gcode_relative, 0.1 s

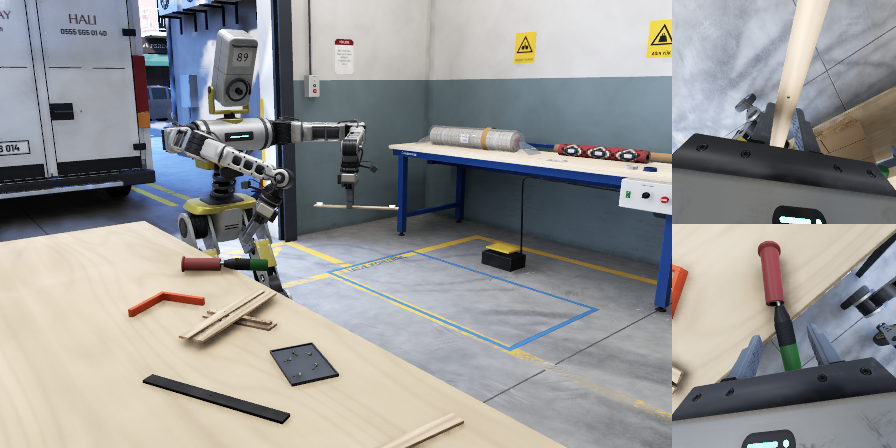R 519 -203 862, -26 -49 -83, -88 48 0, 62. L 431 271 882, 0 0 -100, 67 -74 1, 26. Base. Camera 1998 -976 1306, -78 58 -24, 60 80 -1

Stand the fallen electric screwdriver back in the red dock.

T1 G91 G1 X1.6 Y1.4 Z-12.1 A-0.4 B0.3 C0.2 S59.3
T2 G91 G1 X0.0 Y0.0 Z0.0 A0.0 B0.0 C0.0 S16.2
